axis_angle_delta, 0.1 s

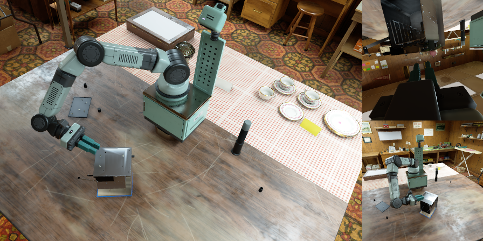R 453 -60 224, -27 93 -25, -96 -28 -2, 16. Camera 862 543 1198, -58 -33 -75, -59 80 10

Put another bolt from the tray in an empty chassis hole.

position: -0.6 -2.2 1.0; rotation: -0.93 0.27 -0.23 2.3; gripper: 2.2
